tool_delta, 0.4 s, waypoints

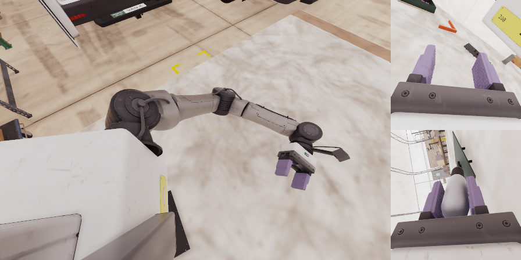R 561 520 -713, 91 22 -34, -22 97 3, 34. L 292 426 34, -55 0 -84, -79 -34 52, 60. Base. Camera 1349, 0 91 42, 100 0 0

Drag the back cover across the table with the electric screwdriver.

R468499493500501500479 L500499500500500500500 B500500500
